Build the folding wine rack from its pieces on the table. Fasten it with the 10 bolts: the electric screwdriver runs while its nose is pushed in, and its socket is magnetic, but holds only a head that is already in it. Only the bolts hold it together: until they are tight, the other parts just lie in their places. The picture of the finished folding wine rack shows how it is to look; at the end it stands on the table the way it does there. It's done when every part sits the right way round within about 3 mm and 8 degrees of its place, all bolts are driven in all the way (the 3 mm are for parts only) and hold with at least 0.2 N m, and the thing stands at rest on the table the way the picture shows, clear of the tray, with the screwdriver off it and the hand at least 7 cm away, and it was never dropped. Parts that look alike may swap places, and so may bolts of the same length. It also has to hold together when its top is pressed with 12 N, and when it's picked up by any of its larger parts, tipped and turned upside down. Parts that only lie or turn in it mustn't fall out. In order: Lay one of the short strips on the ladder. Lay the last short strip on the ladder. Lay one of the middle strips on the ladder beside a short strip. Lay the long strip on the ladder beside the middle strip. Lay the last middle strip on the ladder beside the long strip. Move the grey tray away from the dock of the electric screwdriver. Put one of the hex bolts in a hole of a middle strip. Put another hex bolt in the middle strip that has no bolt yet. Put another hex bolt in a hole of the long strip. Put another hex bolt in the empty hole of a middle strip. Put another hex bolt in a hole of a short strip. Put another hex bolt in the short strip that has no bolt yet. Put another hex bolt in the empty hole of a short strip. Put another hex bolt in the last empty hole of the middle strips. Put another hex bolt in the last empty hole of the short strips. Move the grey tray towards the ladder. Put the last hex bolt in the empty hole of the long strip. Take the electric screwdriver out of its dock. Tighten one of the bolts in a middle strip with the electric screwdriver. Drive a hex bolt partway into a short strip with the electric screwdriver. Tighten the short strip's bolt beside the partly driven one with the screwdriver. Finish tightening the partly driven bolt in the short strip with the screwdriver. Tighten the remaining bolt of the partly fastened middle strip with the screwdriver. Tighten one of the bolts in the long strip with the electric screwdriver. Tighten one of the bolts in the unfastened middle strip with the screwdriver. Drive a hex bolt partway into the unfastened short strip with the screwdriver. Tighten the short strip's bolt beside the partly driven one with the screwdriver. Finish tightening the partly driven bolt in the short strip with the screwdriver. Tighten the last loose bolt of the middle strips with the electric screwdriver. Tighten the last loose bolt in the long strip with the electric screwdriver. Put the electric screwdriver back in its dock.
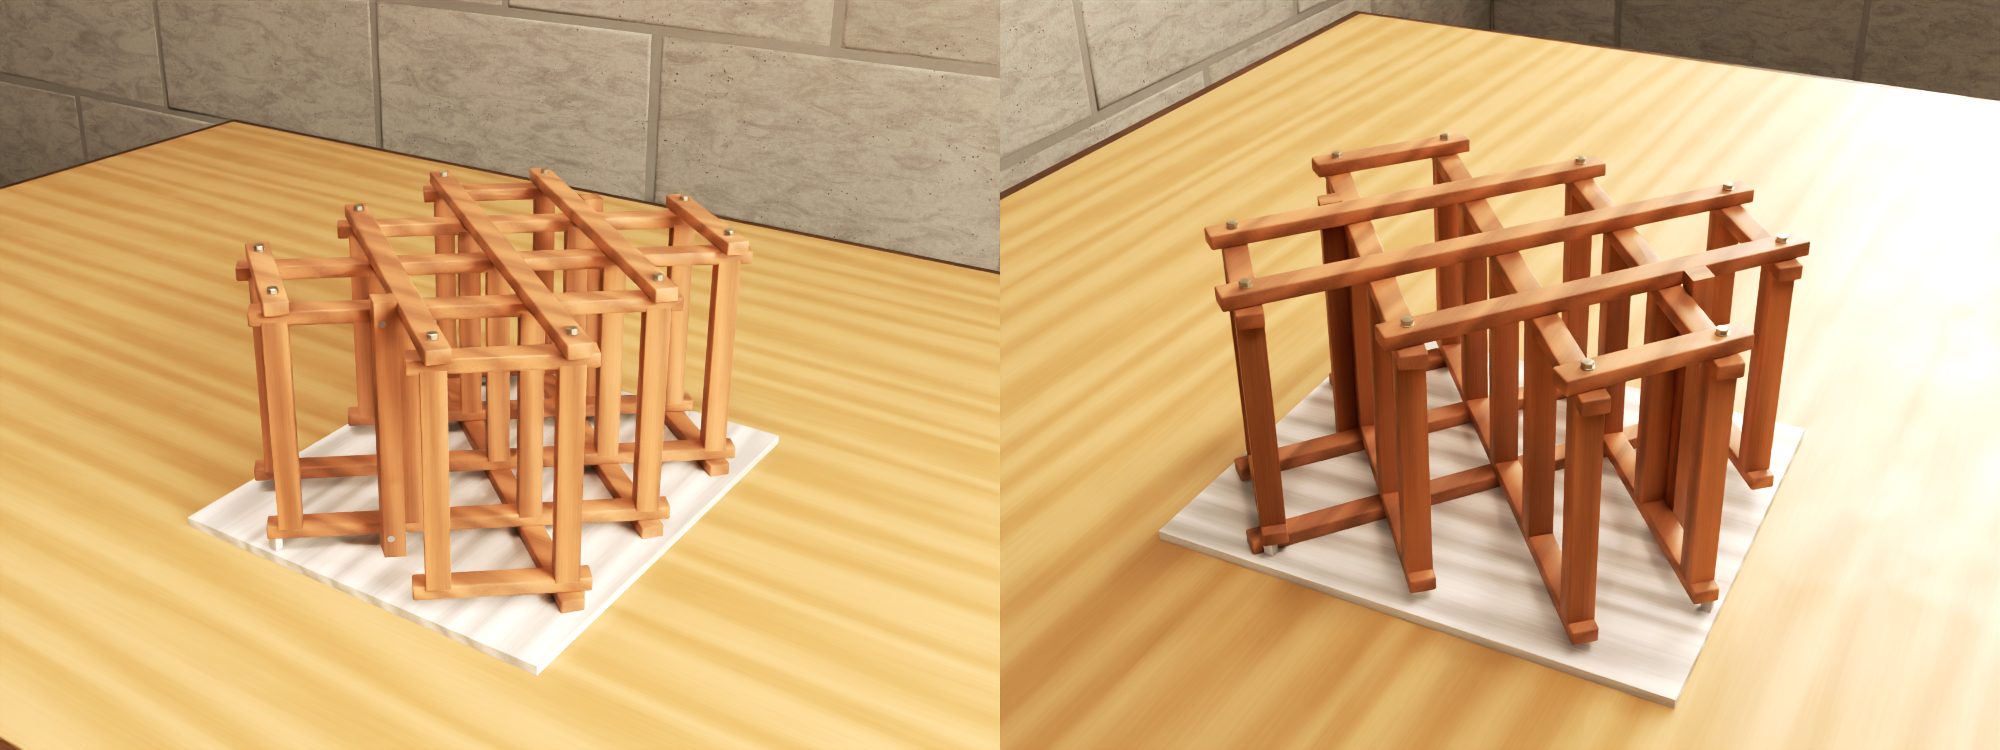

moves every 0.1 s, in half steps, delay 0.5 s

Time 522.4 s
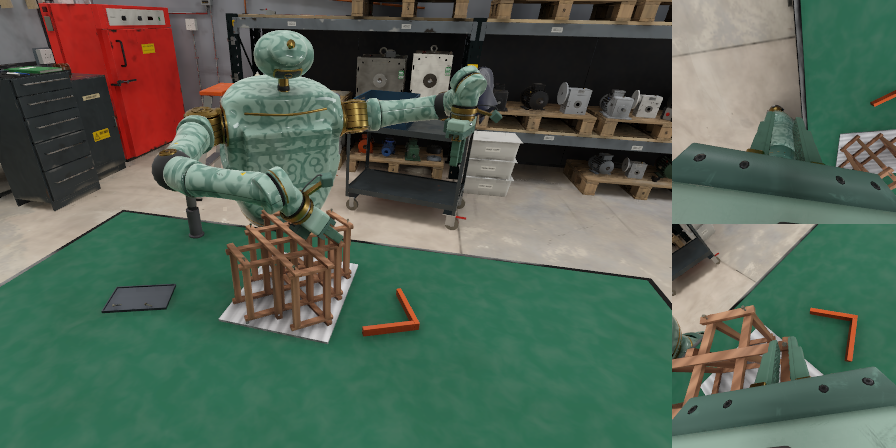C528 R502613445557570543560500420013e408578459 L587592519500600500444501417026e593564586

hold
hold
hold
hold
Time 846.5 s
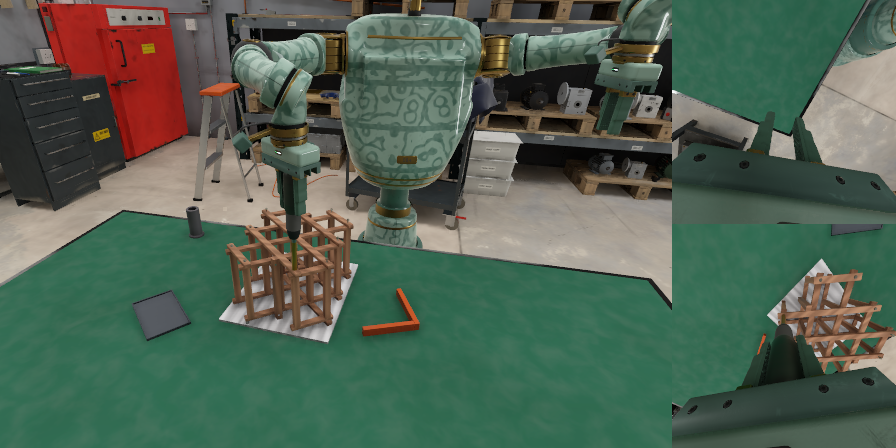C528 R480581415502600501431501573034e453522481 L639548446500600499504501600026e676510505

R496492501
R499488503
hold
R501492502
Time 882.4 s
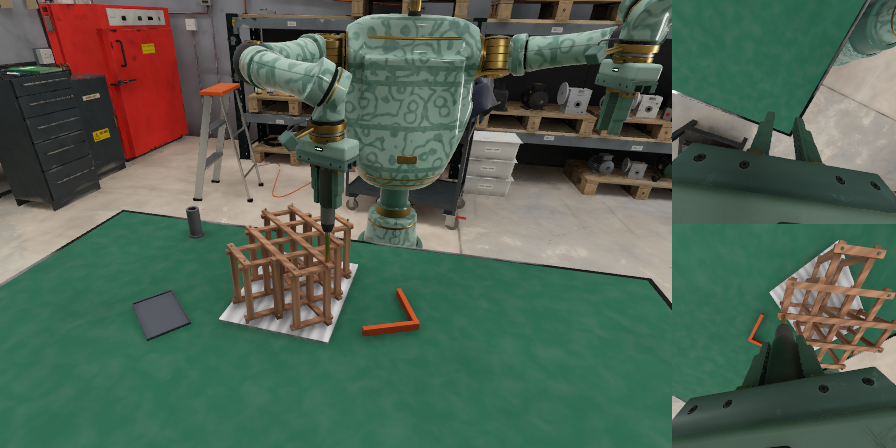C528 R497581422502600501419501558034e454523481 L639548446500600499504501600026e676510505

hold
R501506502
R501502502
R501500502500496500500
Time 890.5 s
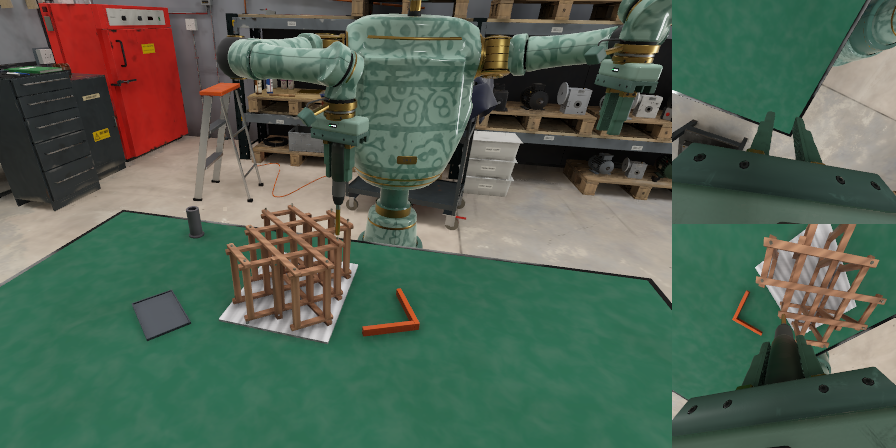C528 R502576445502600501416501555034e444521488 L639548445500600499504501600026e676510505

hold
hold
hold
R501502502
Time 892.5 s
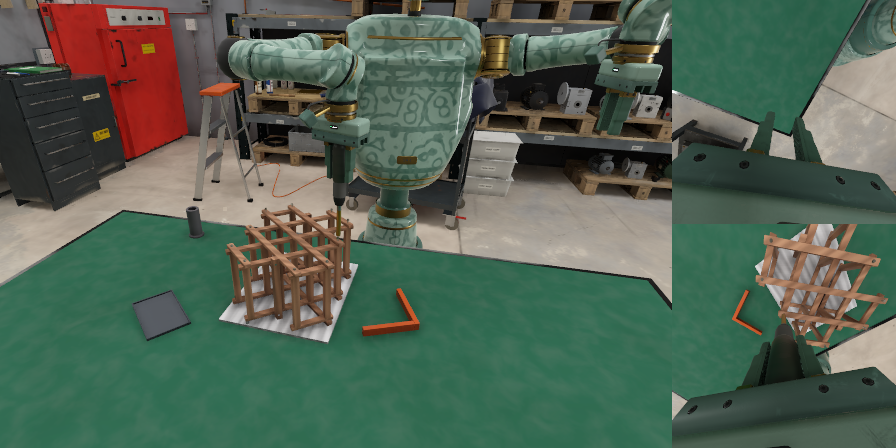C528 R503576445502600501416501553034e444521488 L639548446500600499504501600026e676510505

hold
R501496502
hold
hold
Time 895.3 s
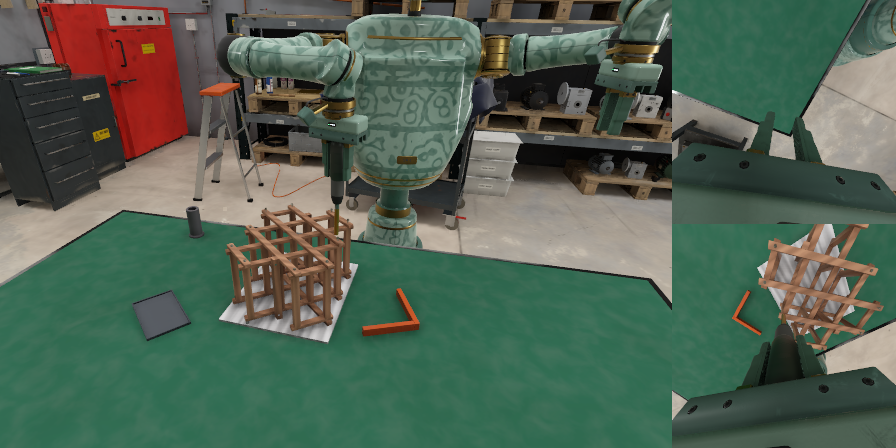C528 R501575443502600501414501551034e444520488 L639548445500600499504501600026e676510505

R502502506
hold
R499502503
R501502502
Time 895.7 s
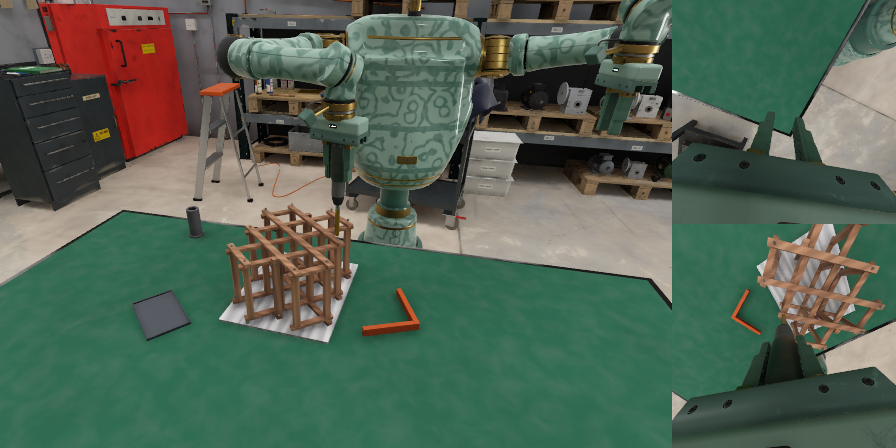C528 R502577445502600501414501551034e444521488 L638548446500600499504501600026e676510505

R501502502
R500500500
R500500500
hold
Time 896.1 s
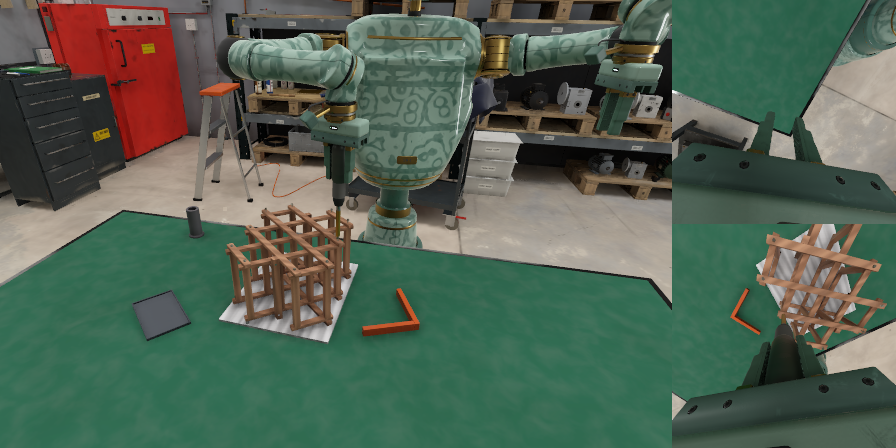C528 R502577445502600501414501551034e444521488 L639548446500600499504501600026e676510505

R501498502
hold
hold
hold
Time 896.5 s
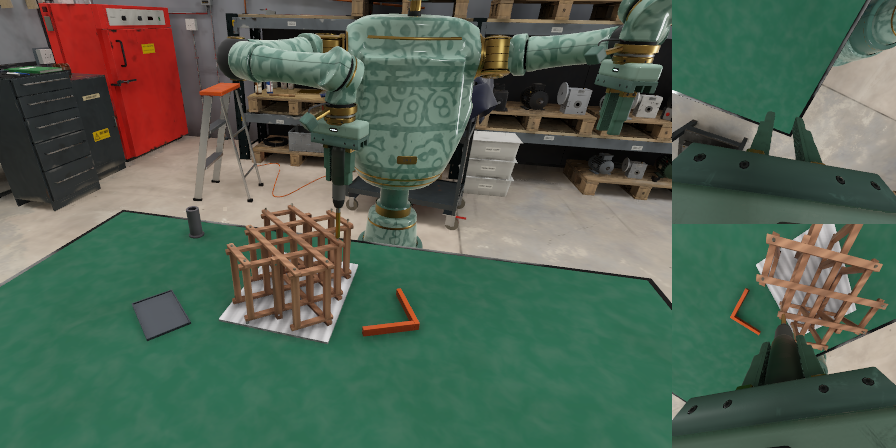C528 R502578445502600502414501551034e444522488 L639548446500600499504501600026e676510505

hold
hold
hold
R500498500
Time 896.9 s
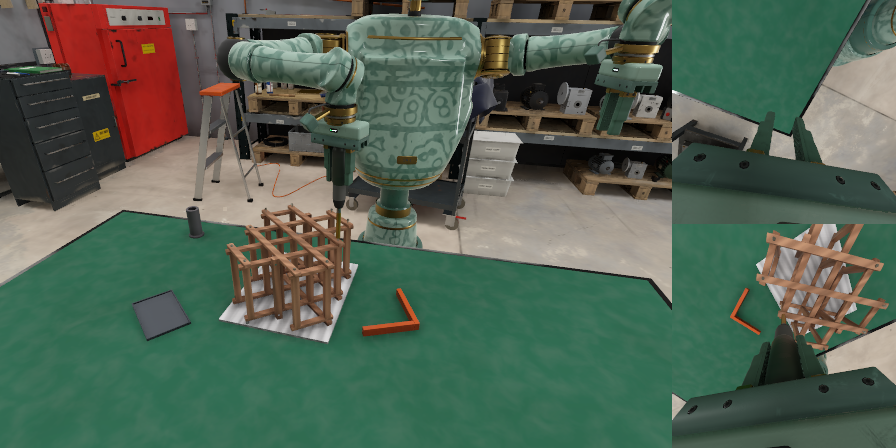C528 R502578445502600502414501550034e444522488 L639548446500600499504501600026e676510505

R503498501
hold
R503498501498500501500
R501498504
R499498504
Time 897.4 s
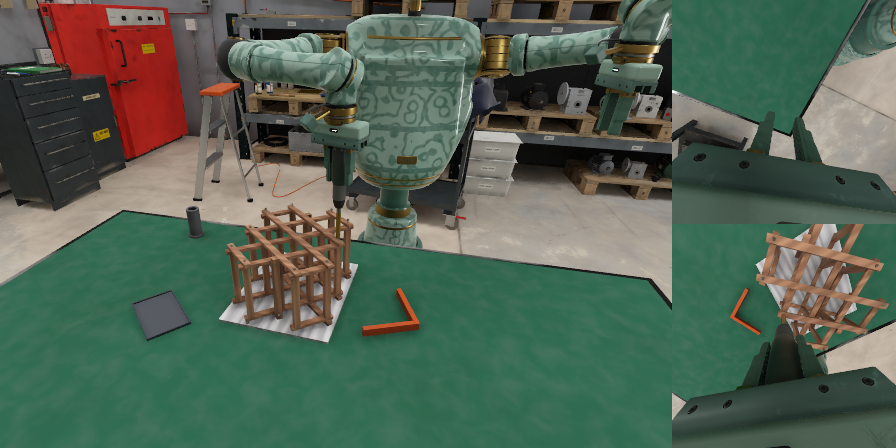C528 R502578445502600502414501551034e444522488 L639548446500600499504501600026e676510505

R496498501
R496498499
R497500497
R499500498
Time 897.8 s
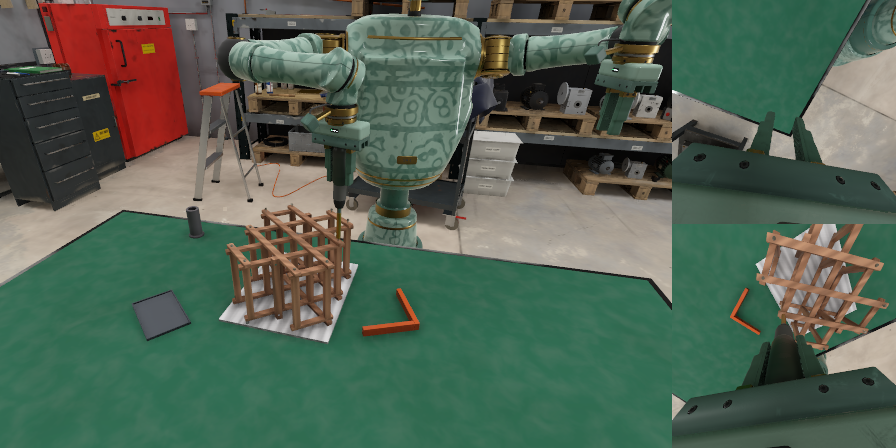C528 R503579445502600502414501551034e444522487 L639548446500600499504501600026e676510505

R503500501
R501502502
R501504502
R501506502
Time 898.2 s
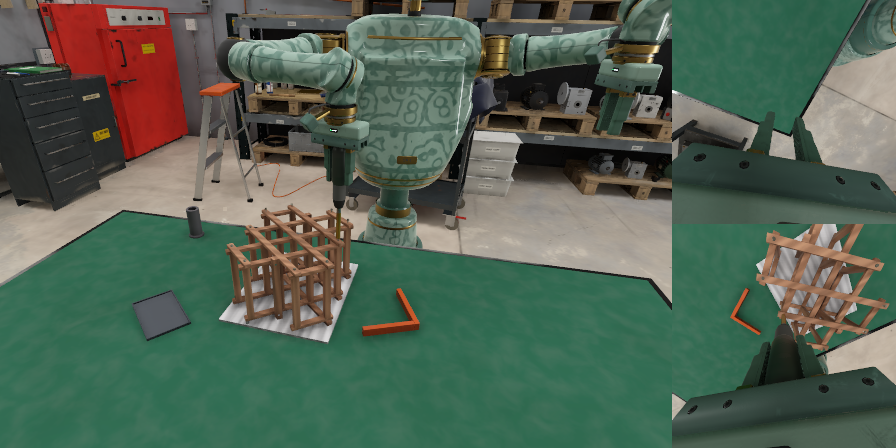C528 R502579445502600501414501551034e444522488 L639548446500600499504501600026e676510505

R501506502
R501508502
R501508502
R501508502
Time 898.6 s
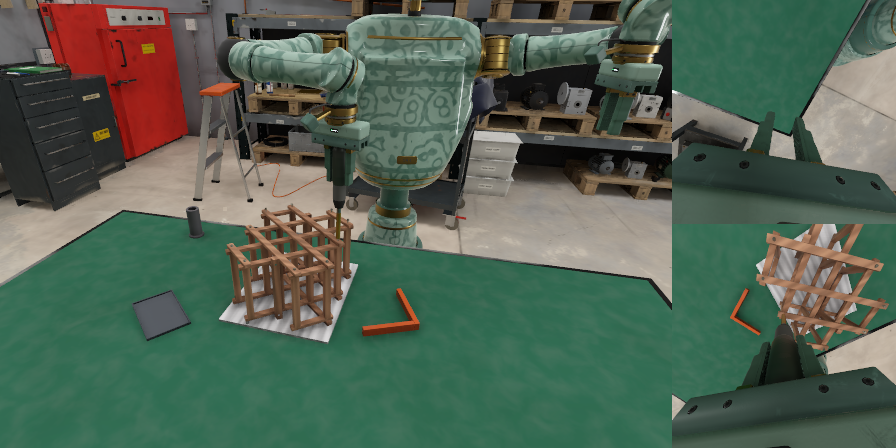C528 R503579445502600501414501551034e444522488 L639548446500600499504501600026e676510505

hold
hold
hold
R498508501
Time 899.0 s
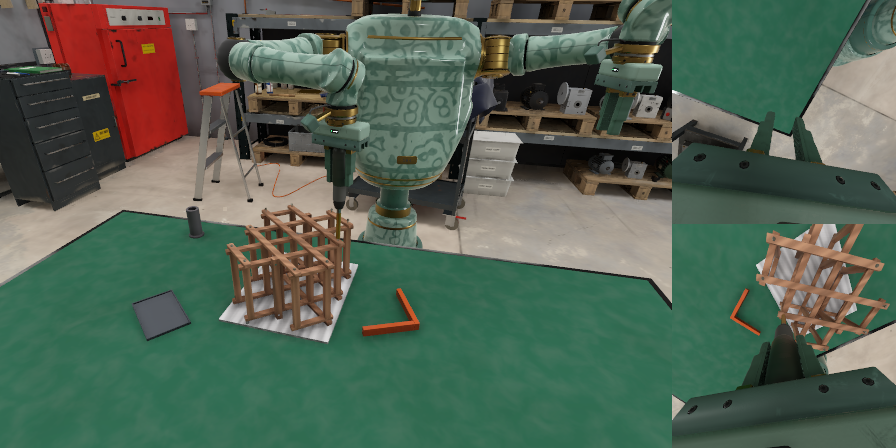C528 R503579445502600501414501551034e444522488 L639548446500600499504501600026e676510505

hold
hold
hold
R500508500
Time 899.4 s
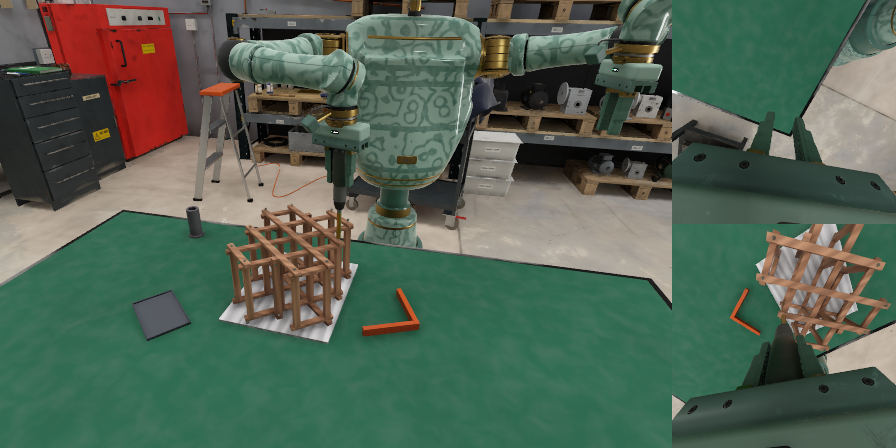C528 R503580445502600501414501551034e444522488 L639548446500600499504501600026e676510505

hold
R500508500
hold
hold
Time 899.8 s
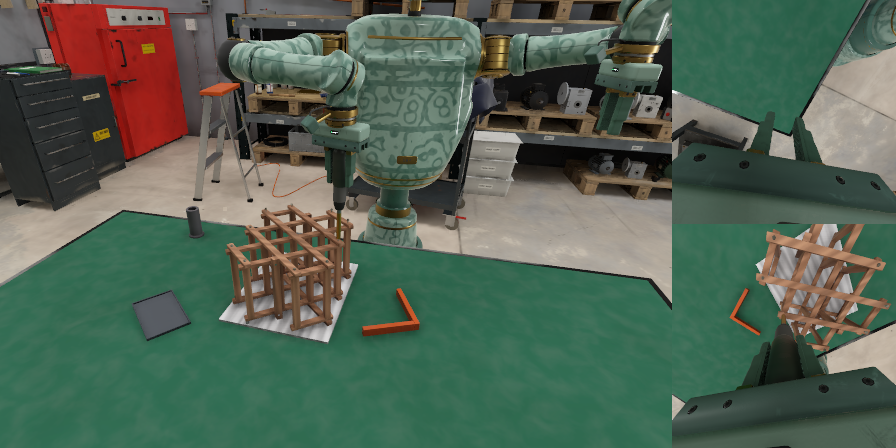C528 R503580445502600501414501551034e444522488 L639548446500600499504501600026e676510505

R500508500
hold
hold
hold
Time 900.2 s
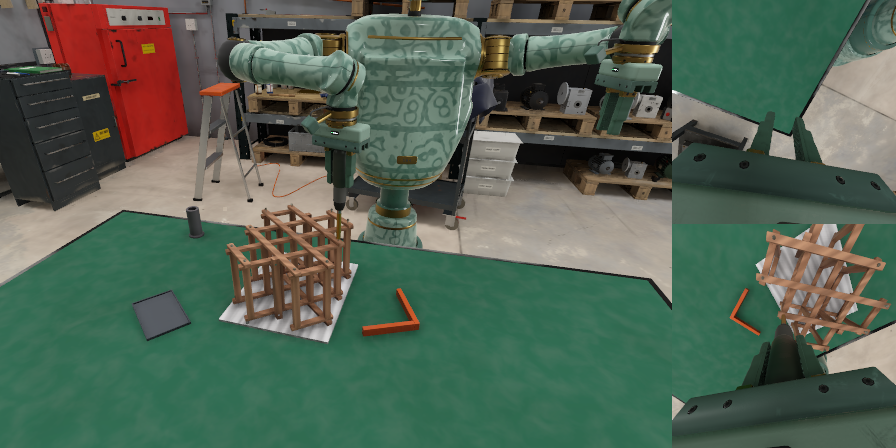C528 R503580445502600501414501551034e444522488 L639548446500600499504501600026e676510505

hold
hold
hold
R500508500
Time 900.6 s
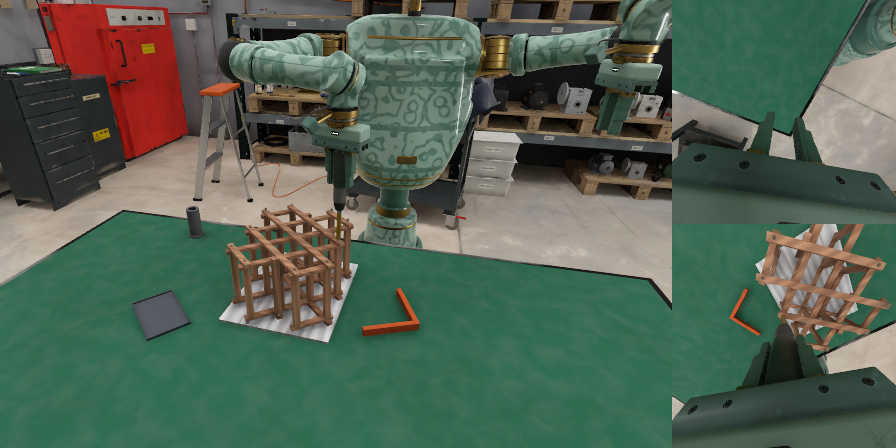C528 R503580445501600501414501551034e444522487 L639548446500600499504501600026e676510505

hold
R498508501
R498508501
hold
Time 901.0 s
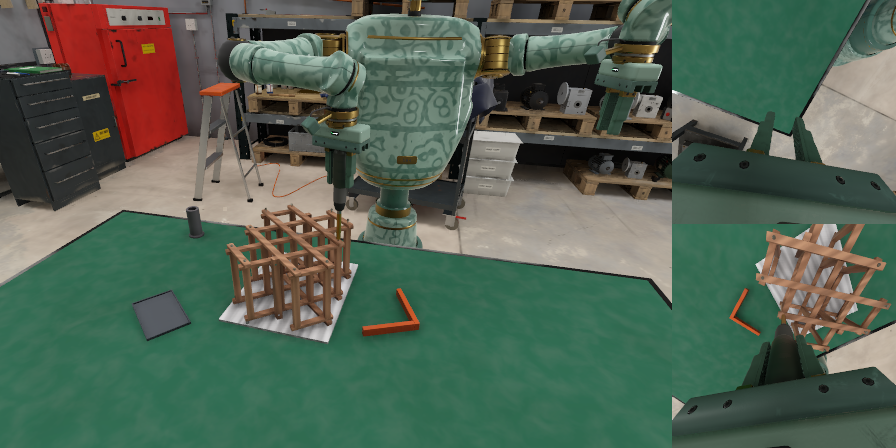C528 R503580445501600501414501551034e444522487 L639548446500600499504501600026e676510505

hold
R498508501
hold
hold
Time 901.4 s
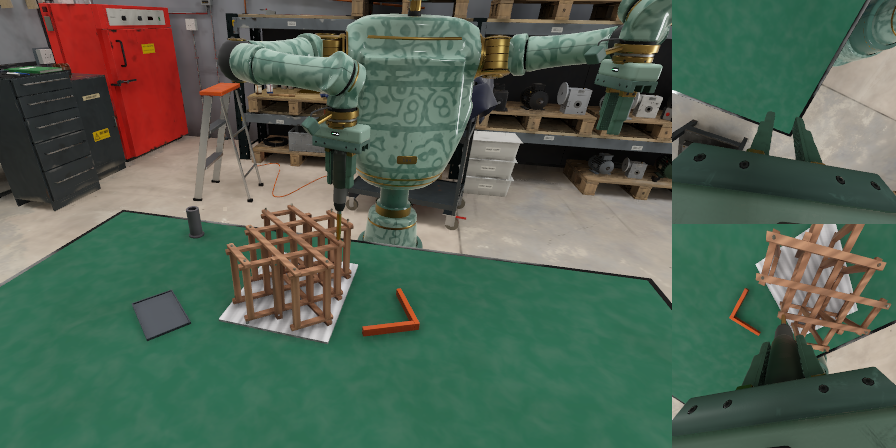C528 R503580445502600501414501551034e444523488 L639548446500600499504501600026e676510505

hold
hold
hold
R500508500
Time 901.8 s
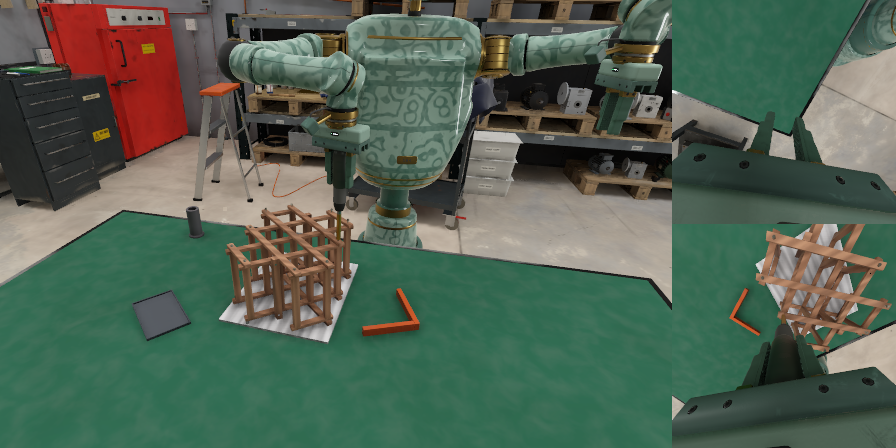C528 R503580445502600501414501551034e444523488 L639548446500600499504501600026e676510505

hold
hold
hold
hold
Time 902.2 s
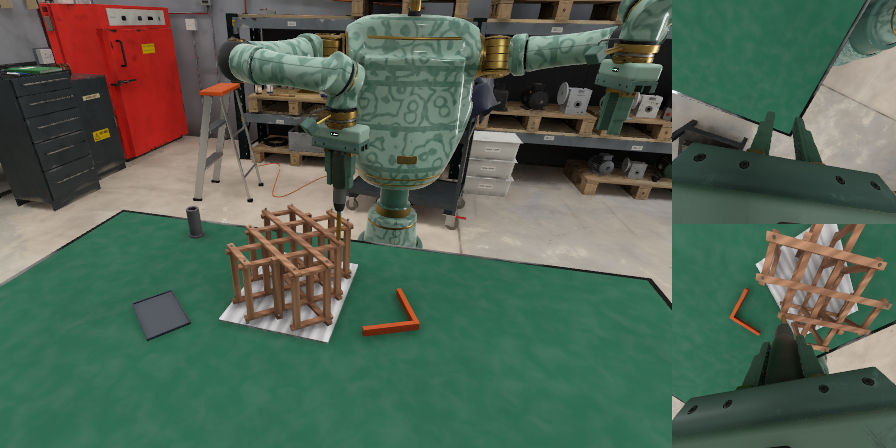C528 R503580445502600501414501551034e444523488 L639548446500600499504501600026e676510505

R500508500
hold
hold
hold
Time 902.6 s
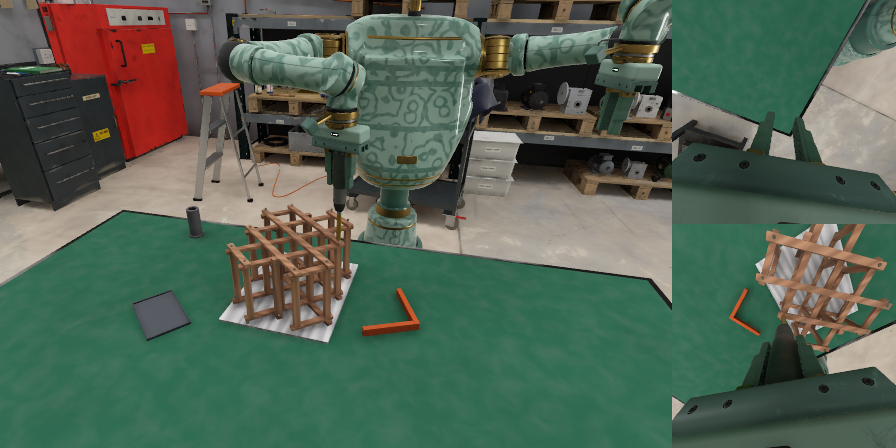C528 R503581445502600501414501551034e444523488 L639548446500600499504501600026e676510505

R498508501
hold
R498508501
R498508501
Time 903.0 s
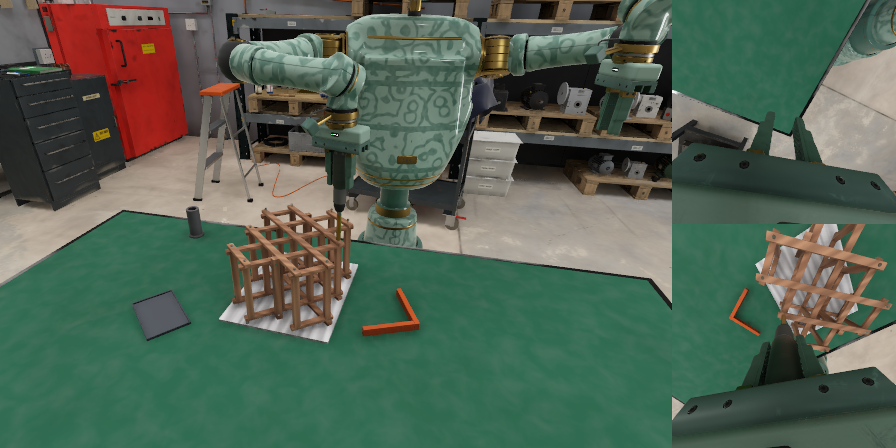C528 R503581445501600501414501551034e444523487 L639548446500600499504501600026e676510505

hold
hold
hold
R500508500
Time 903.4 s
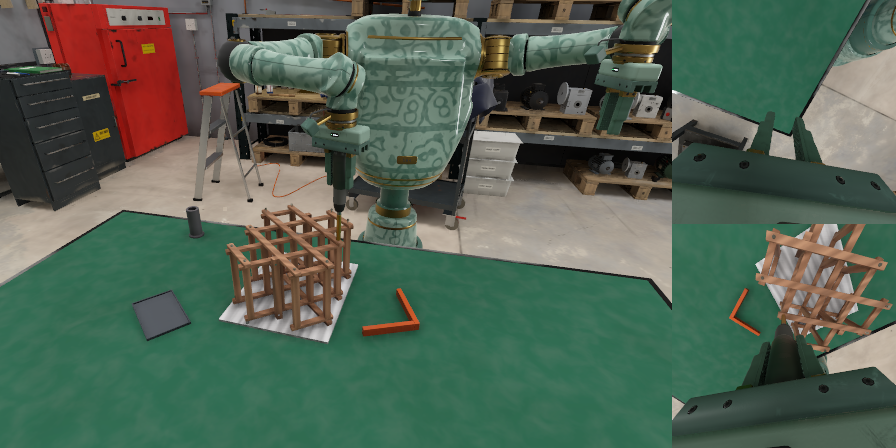C528 R503581445502600501414501551034e444523488 L639548446500600499504501600026e676510505

hold
R500508500
R500508500
hold
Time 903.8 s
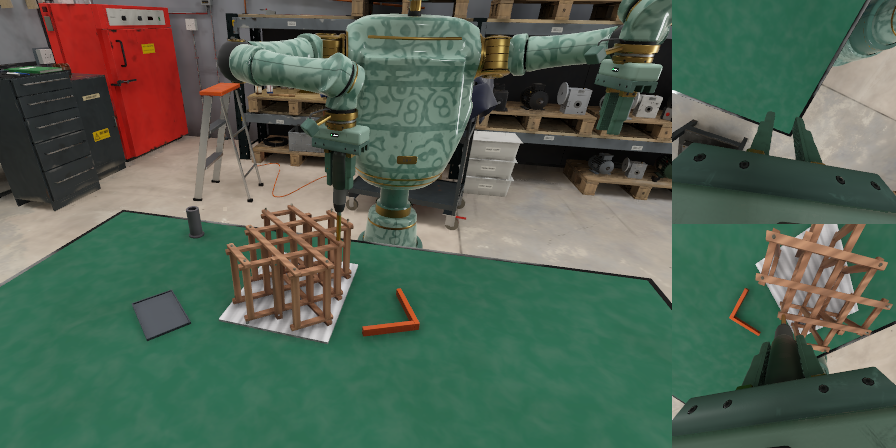C528 R503581445502600501414501550034e444523488 L639548446500600499504501600026e676510505

R500508500
hold
hold
hold
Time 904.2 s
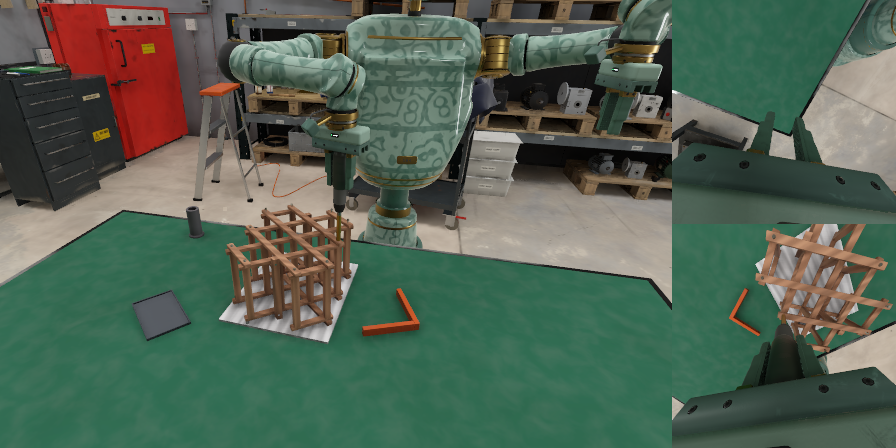C528 R503581445502600501414501551034e444523487 L639548446500600499504501600026e676510505

hold
hold
hold
hold
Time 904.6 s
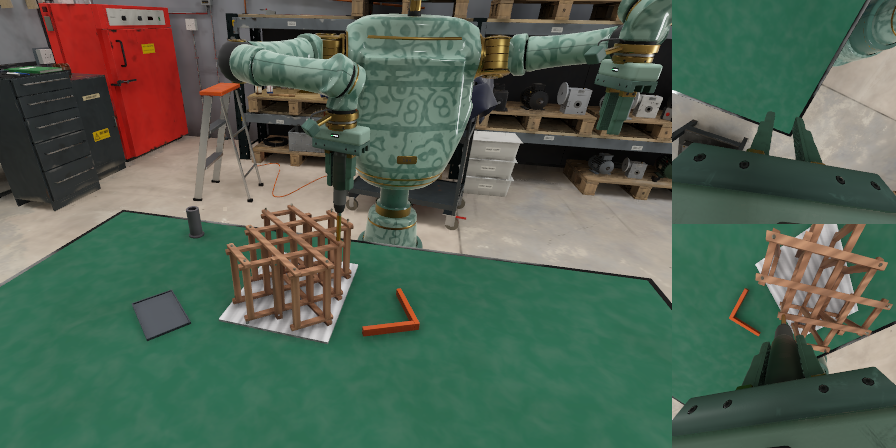C528 R503581445501600501413500550034e444523487 L639548446500600499504501600026e676510505

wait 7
R500506500
R498502501
R499496503499496498500
R499494503499492498500
R501494502500492500500
R501494502
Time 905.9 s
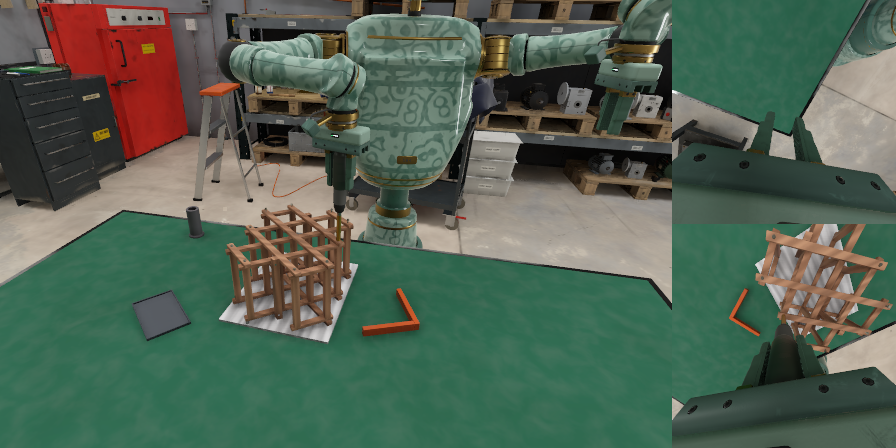C528 R503581445501600501414501551034e444523487 L639548446500600499504501600026e676510505

R501490502
R501488502
R501488502
R501492502
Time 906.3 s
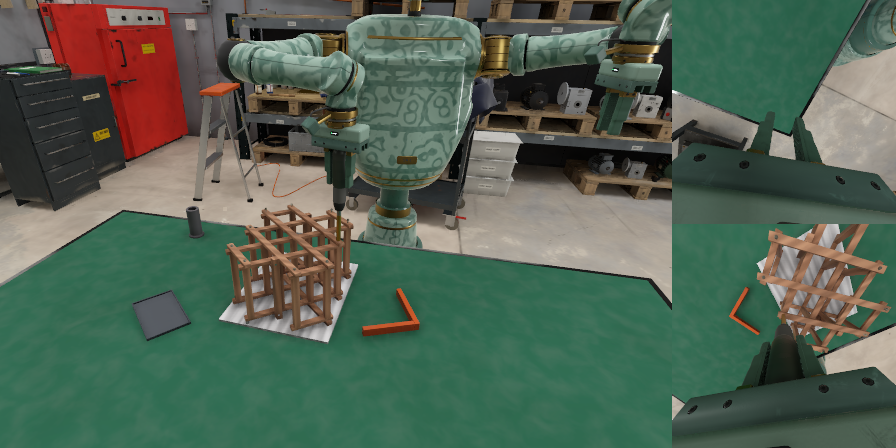C528 R503580445502600501412501547034e444522488 L638548446500600499504501600026e676510505

hold
hold
hold
hold
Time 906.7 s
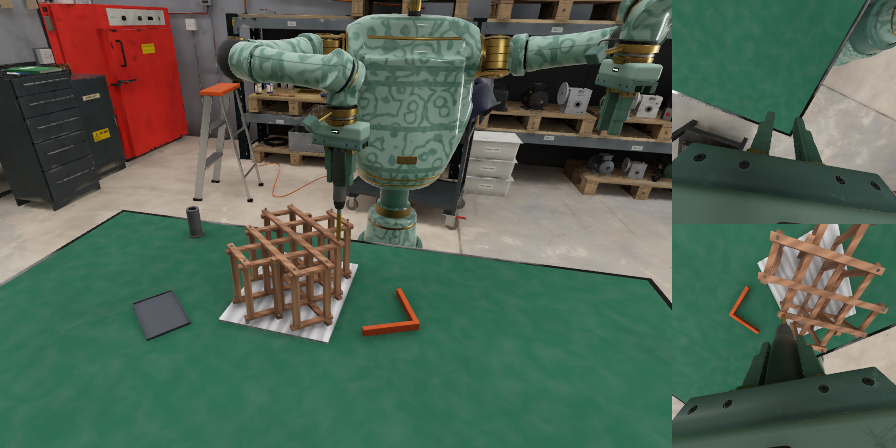C528 R503579445502600501411501546034e444522488 L639548446500600499504501600026e676510505

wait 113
R500492500
R500486500
R500474500
R499464503
R499460503
R499464504
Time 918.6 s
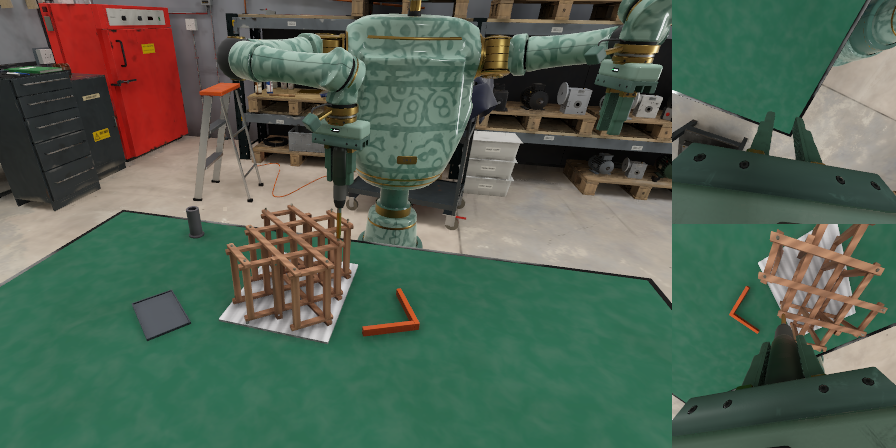C528 R503579445502600501411501546034e444521488 L639548445500600499504501600026e676510505

R499474504
R499484503
hold
hold
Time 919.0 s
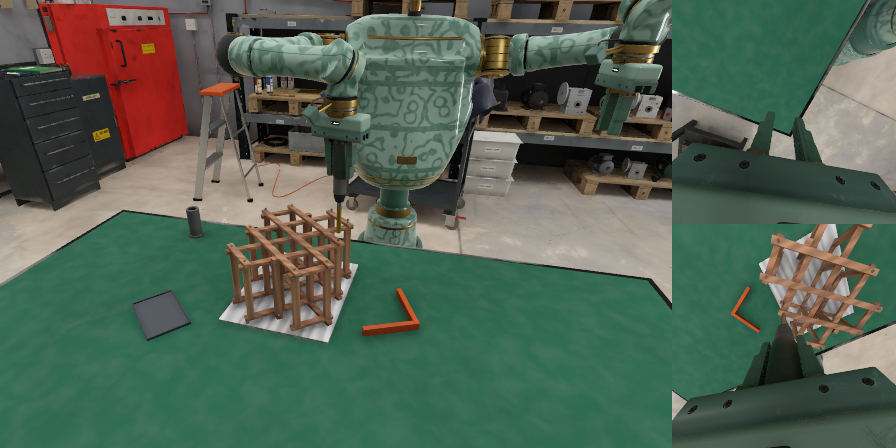C528 R503574445502600501411501546034e444519488 L639548445500600499504501600026e676510505

hold
hold
hold
hold
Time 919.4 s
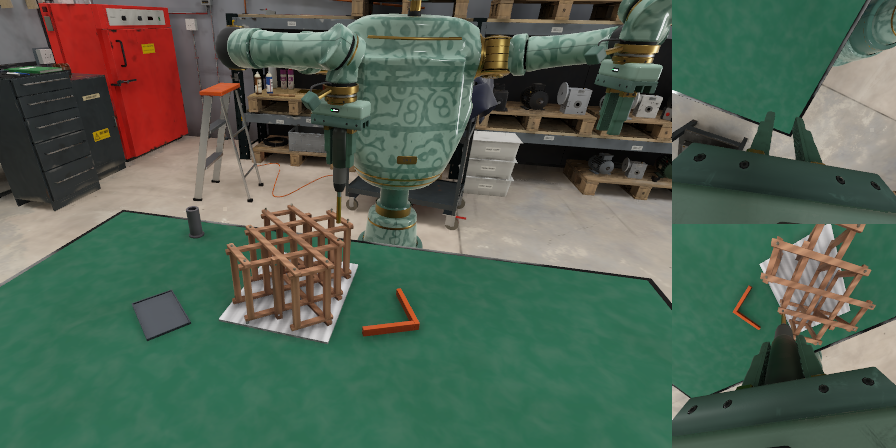C528 R503569446502600501411501546034e444516488 L639548446500600499504501600026e676510505

B494502499
B482505498
B469509497
B464511497
B467510497
B479506498
